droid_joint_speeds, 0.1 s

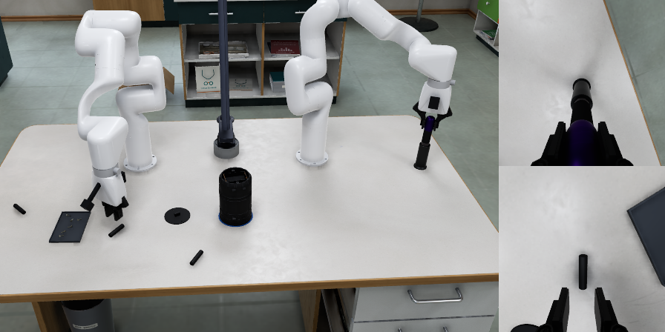R joints 11 0 -16 142 0 38 30, 459 -360 89, 0 0 -100, -57 -82 0, 28. L joints -32 -13 -44 133 -11 56 -95, 142 731 190, 0 0 -100, 42 91 0, 35. Camera 1772 -24 1119, -83 5 -56, 6 100 0

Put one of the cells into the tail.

[0.00, 0.08, 0.00, 0.02, 0.04, -0.10, -0.03, 0.68, 0.00, 0.00, 0.00, 0.00, 0.00, 0.00, 0.00, 1.00]
